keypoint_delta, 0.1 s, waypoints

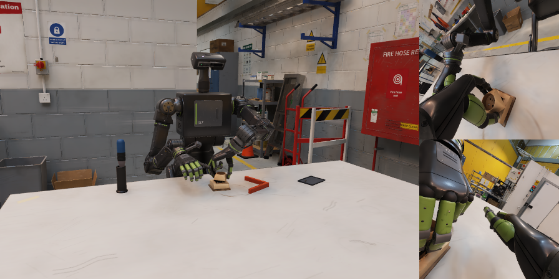R -45 413 1203, 34 86 -37, 27 -47 -84, 0, tips 65 96 80, 23 81 105, 5 84 111, -14 79 106, -31 68 91. L 55 409 1290, -2 100 0, 94 2 -34, 46, tips 15 -16 124, 24 -78 125, 7 -77 125, -10 -42 58, -21 -41 53. Base. Camera 468, 0 19 98, 100 -1 0

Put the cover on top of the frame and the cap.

R500499501t501500500i500500500m500500500r500500500l500500500 L497494500493498505519502495t500494500i500503499m500503500r500501500l501501501 B500499500
